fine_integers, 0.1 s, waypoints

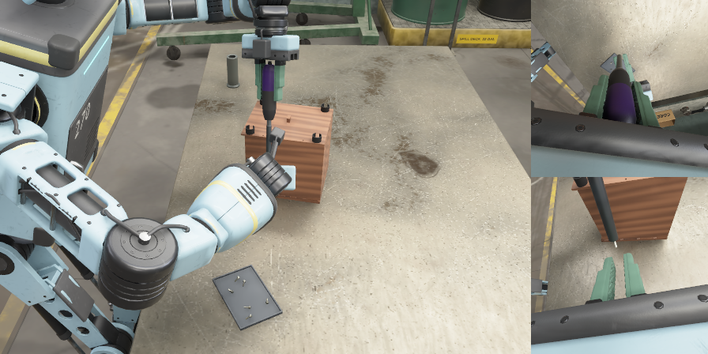R 468 -18 186, 0 80 -60, 100 0 1, 13. L 470 58 348, 0 -33 -94, 87 -47 16, 30. Base. Camera 485 -937 881, -2 80 -60, 100 2 0
46845,-1800,18607,-16604,-16677,-8394,1324,46991,5812,34822,24568,14254,-2437,3025,0,0,0

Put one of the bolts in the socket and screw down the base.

46236,-4046,16430,-16627,-16681,-8365,1324,48982,7939,36740,25162,14775,-1871,29,-69,-1,-1
